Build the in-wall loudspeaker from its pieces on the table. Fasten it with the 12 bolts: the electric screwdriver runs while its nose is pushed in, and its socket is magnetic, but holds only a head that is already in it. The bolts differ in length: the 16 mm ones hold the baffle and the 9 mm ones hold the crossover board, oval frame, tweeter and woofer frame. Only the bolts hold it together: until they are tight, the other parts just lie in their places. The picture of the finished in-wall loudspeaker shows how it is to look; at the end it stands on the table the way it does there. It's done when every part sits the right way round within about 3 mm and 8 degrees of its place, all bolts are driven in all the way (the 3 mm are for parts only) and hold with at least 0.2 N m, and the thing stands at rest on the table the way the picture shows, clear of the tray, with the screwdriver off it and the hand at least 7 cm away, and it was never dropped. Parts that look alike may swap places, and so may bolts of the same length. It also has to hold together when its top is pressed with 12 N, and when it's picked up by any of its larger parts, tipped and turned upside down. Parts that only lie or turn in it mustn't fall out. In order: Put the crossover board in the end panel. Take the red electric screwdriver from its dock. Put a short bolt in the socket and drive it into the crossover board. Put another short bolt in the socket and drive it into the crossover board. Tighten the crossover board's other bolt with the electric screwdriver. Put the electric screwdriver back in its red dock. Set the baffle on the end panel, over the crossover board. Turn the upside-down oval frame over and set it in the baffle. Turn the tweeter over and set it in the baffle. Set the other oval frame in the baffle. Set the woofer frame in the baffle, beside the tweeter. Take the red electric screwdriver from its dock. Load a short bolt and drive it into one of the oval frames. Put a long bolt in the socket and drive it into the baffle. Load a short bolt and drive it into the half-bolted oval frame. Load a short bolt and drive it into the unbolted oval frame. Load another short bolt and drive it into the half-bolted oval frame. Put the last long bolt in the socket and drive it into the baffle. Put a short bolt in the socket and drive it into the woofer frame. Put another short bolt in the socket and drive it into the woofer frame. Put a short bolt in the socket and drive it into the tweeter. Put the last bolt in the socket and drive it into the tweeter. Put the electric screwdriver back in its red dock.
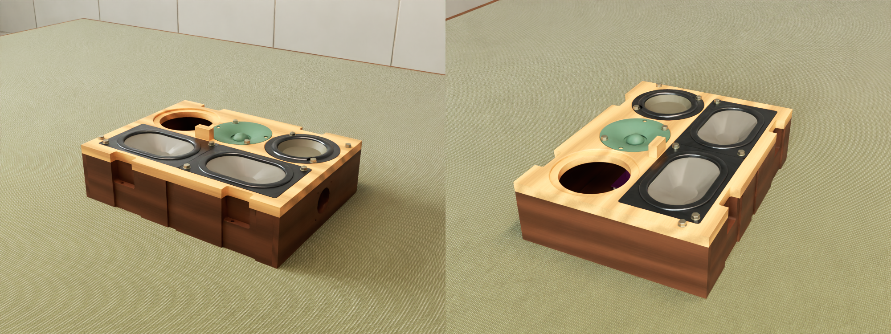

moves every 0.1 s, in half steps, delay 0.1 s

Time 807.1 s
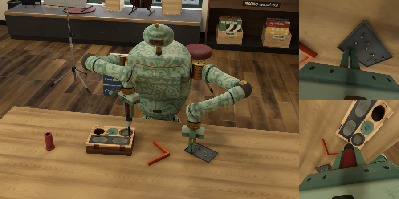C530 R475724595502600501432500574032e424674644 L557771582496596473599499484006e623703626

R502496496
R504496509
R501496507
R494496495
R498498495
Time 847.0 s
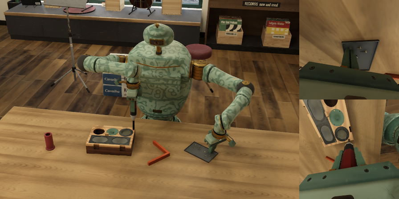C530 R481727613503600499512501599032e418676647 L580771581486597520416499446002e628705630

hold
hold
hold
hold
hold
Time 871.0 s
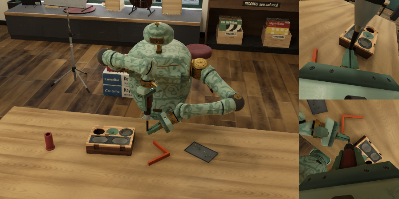C530 R498714591498600501440500420032e446665642 L498748594414546478474498596002e616722625

hold
R501494503
R501492503500502500500
R499490502500508500500
R496490503500520500500
R492490503500540500500
R490492502500558500500
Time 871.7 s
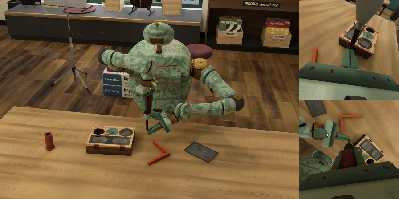C530 R497713592498600502432500427032e446665642 L498748594414546478474498596002e616722625

R490494502499568502500
R491498500499566502500
R493498501500550500500
R495496502500530500500
R499496502500514500500
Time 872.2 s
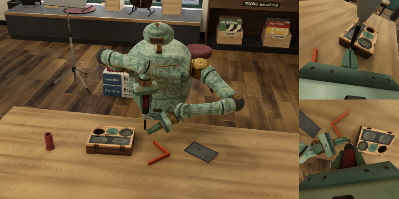C530 R495713592499600503404500470032e444665642 L498748594414546478474498596002e616722625

hold
hold
R499496502
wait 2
L501500503508500502500
L500500504520500506500
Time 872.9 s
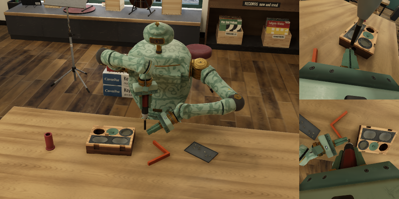C530 R495712592499600503403500474032e444665642 L498748594414546478474498596002e616722625

L499498506533500510500e501492498
L498498508545500514500
L499496506543500513500
L499496506534500508500
L499496506520500506500
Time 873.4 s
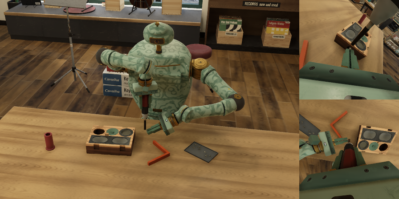C530 R495712592499600503403500474032e444665642 L498748594410543491475467591002e616722625

hold
L499498502
hold
hold
hold
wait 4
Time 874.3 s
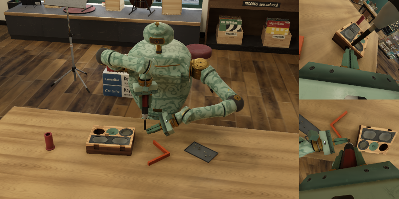C530 R495712592499600503403500474032e444665642 L498748595409541495476459588002e616724625

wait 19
R504498505500484500504
R513500505498452499500
R515502506498424499500
R512506504500410500500 L501496503
R504506502
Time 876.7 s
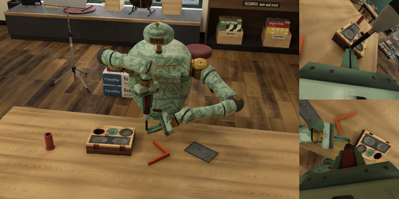C530 R497713592498600502420500439032e445665642 L498748595409541495476459588002e616724625

R500502500500526500500
R498498499500592500500e496510495
R498496499498618499500
R498496499498622499500 L499500502498500499500
R500500500498622499500 L499502502495500497500
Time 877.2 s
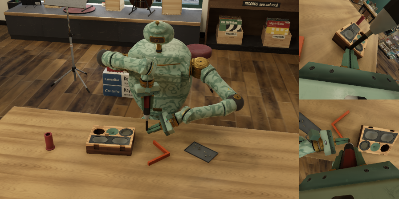C530 R497714593499600503402500483032e445666641 L498747595409542494476459588002e615723626

R500498500497600501500 L501500498487500495500
R499496502499554502500 L503498499478500495500
R501496503500494500500 L503498499472500493500
R501496503500434500500 L501498498469500491500
R501496503500394500500 L499498497469500491500
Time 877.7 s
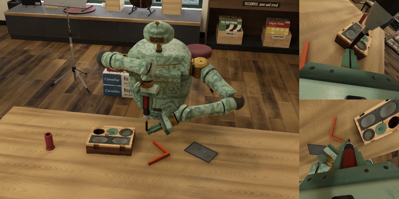C530 R497714593501600503404500528032e445667641 L498748594412545487474476593002e616721625

R501496503498380499500 L502498496470500493500
R504496502498380499500 L502498496474500493500
R501498503498380499500 L501500498484500496500
R501498503500400500500 L499500502493500496500
R501496503500446500500
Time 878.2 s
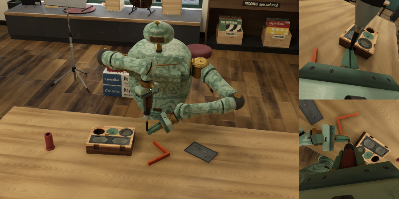C530 R497715592498600501429500430032e445666641 L498748593414546478474497596002e616720625

R499494502500506500500 L501498503500500500500
R499496502500566500500
R497496501500604500500
R499496502500618500500
R499498502500620500500
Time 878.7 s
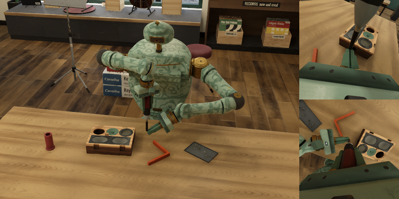C530 R497714592499600502404500472032e445666641 L498748594414546477474498596002e616720625

R499500502499620502500
R499498502499600502500 L500498500
R499498502499554502500
R498498504500516500500
hold
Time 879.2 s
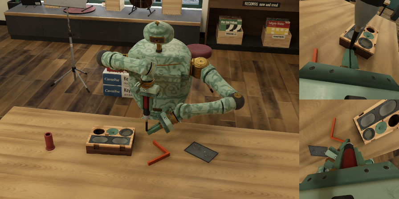C530 R497715593501600502407500538032e445667641 L498749593414546478474498596002e616720625

R499496502
hold
hold
hold
R499496502499500502490
hold
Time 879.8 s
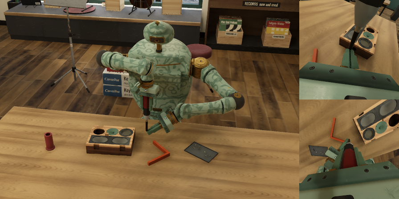C530 R497715593501600502407500537032e444667641 L498748593414546477474498596002e616720625

R501494503
hold
hold
hold
hold
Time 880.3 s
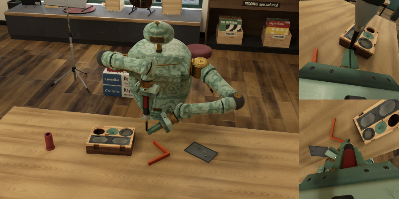C530 R497714593501600502407500537032e445667641 L498748593414546477473498596002e616720625

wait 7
R499496502500502500504
R499492502
R499490502 L500498504508500502500
L499498506529500508500
L498498508549500514500
R501498503 L496496507553500516500
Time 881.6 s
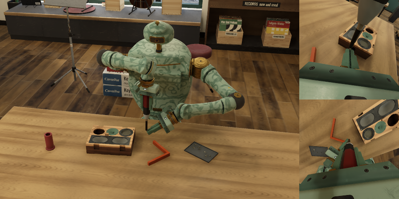C530 R497713593501600502408500538032e445666641 L498748594412546484474483595002e616720625

R500500504 L496496507541500512500
R500502504 L499496506523500507500
R499502502500484500500
R500500500500442500500
R501498498500402500500
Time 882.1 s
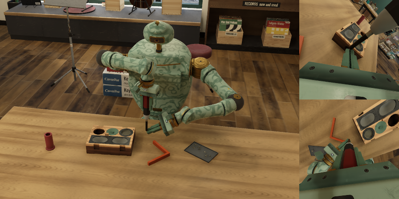C530 R497714593501600502406500535032e444667641 L498748595409542495476459588002e615722625

R503498499499382502500
R503498499497380501500 L501498503498502499500
R503498499498378499500 L499498502494502499500
R502496501499392497500 L499496502487500498500
R502496501498436499500 L500496500480500494500
